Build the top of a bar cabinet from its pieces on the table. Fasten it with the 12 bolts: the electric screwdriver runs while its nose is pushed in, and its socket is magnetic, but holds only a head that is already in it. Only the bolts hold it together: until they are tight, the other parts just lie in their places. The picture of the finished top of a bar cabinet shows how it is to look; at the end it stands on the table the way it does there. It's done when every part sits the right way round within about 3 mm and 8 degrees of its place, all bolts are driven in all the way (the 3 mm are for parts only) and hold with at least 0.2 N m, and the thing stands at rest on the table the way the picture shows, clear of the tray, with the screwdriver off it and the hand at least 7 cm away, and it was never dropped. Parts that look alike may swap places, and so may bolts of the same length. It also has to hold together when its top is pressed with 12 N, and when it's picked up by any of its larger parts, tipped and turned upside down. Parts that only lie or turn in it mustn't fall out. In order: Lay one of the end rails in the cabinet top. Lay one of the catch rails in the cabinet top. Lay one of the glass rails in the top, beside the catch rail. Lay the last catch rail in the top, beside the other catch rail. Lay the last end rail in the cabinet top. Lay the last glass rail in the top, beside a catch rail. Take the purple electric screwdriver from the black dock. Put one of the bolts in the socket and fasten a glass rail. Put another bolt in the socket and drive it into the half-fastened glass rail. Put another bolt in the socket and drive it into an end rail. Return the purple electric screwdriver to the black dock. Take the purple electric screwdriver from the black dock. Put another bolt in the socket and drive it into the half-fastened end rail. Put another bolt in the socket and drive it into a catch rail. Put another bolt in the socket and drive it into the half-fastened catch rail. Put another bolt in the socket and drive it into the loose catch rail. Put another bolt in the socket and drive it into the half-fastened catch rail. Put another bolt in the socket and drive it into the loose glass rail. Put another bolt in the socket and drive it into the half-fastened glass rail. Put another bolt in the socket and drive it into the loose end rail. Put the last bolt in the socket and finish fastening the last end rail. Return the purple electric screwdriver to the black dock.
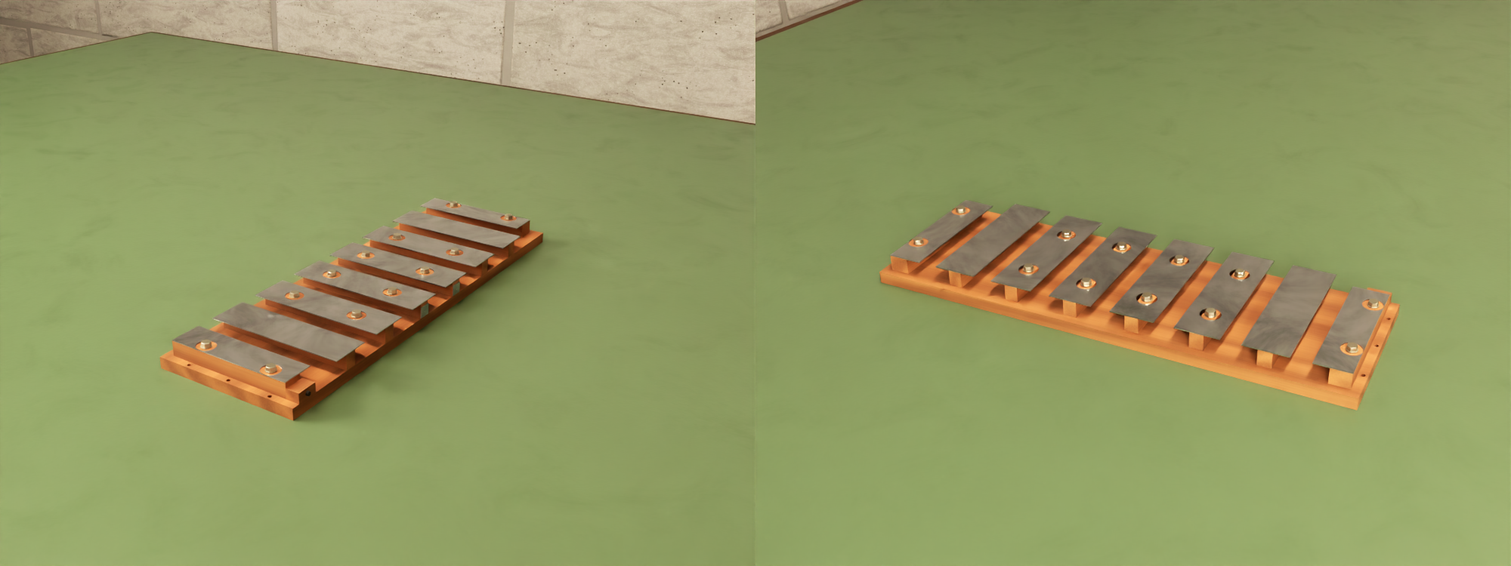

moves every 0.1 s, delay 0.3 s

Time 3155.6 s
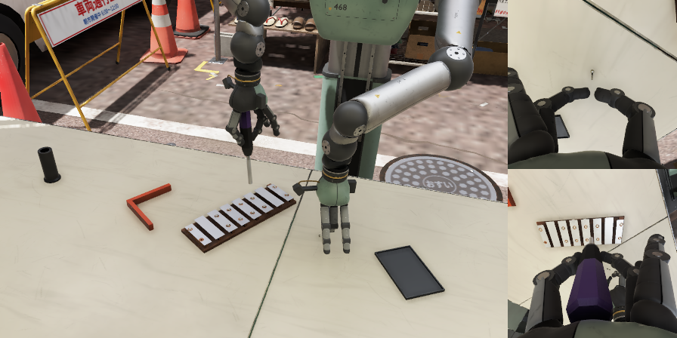C533 R495648507500600500575500566021t500479644i523587642m500517645r477578645e457543562 L545695477496600500490500600006t500512629i523397629m500489631r477398629e610603508

L501505501499500501500
R502498501 L502504502
L502504501
hold
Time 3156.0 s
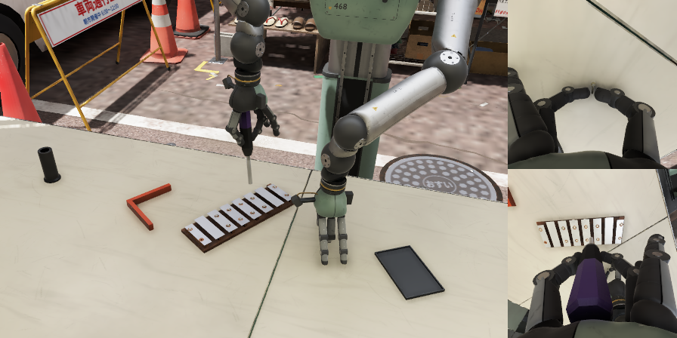C533 R495648507500600500575500566021t500479644i523587642m500517645r477578645e457543562 L543702476494600500488499599006t500512629i523397629m500489631r477398629e609605509

L502502501
hold
Lt500499501m500502501
Lt500496501m500504501
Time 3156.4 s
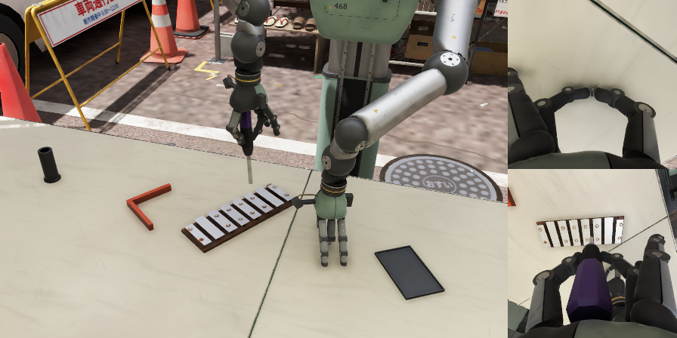C533 R495648507500600500575500566021t500479644i523587642m500517645r477578645e457543562 L543703476494600499488500599005t500512628i523397629m500489630r477398629e609605509

L502501501
Lt500496500m500505500
Lt500496500m500505500
Lt500500499m500502499
L502500502t500499498i500503502m500504497r500504503
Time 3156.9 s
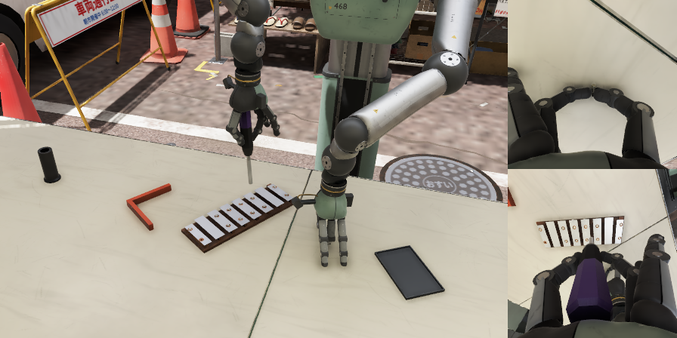C533 R495648507500600500575500566021t500479644i523587642m500517645r477578645e457543562 L544702476494600499488500599001t500510629i523397629m500491631r477397629e609605509

L502499502i500505504r500506505
L502495502t500498499i500506505m500504498r500506505
L502489501t500497499i500506505m500504498r500506505
L501485500i500506505m500505498r500506505
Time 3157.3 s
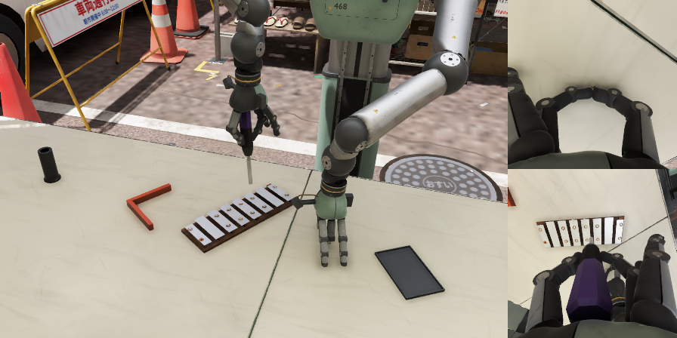C533 R495648507500600500575500566021t500479644i523587642m500517645r477578645e457543562 L544703476494600499488500599000t500509628i523399631m500494629r477398630e609605509

L501484500t500496498i500507505m500506497r500506505
L501487501i500507504r500507505
L501492501i500507504r500507504
Li500507504r500507504
